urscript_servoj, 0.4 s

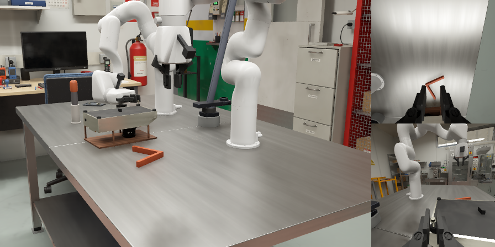R joints -16 25 18 143 75 90 -164, 333 -72 141, -26 96 7, 96 26 -3, 11. L joints 5 -15 -23 121 -6 73 -106, 441 481 291, 0 0 -100, 100 0 0, 25. Camera 983 1499 439, -48 -84 -23, -87 50 0
servoj([-0.2728, 0.4386, 0.3061, 2.4962, 1.3048, 1.5724, -2.8552]) # right
rq_move(224) # right
servoj([0.0816, -0.2591, -0.4081, 2.1076, -0.1112, 1.2711, -1.8545]) # left
rq_move(183) # left

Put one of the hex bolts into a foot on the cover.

servoj([-0.2711, 0.4529, 0.3043, 2.4912, 1.3025, 1.5676, -2.8631]) # right
rq_move(235) # right
servoj([0.0817, -0.2570, -0.4079, 2.1053, -0.1112, 1.2736, -1.8534]) # left
